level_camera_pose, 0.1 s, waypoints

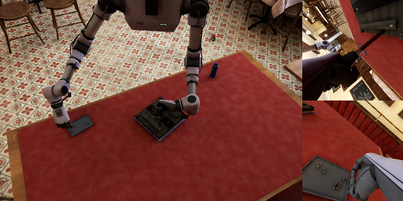R -478 1155 764, 0 100 0, 43 0 -90, 0, tips 17 38 104, 21 49 103, 5 43 71, -11 40 63, -27 38 57. L 6 999 705, -71 11 -70, 68 -17 -71, 0, tips 35 -64 103, 21 -38 67, 5 -38 67, -11 -33 63, -26 -31 59. Base. Camera 1205, 0 77 64, 100 0 0
R380789441500600500543500410000t500500500i500500500m500500500r500500500l500500500 L502750426429511430568483429000t500500500i500500500m500500500r500500500l500500500 B500500500

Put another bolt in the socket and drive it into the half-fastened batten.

R380789441500600501544501410003t499495504i500512506m500500503r500500503l500500502 L502750426429511430568483428000t500499498i500494491m502492488r500492492l499490489
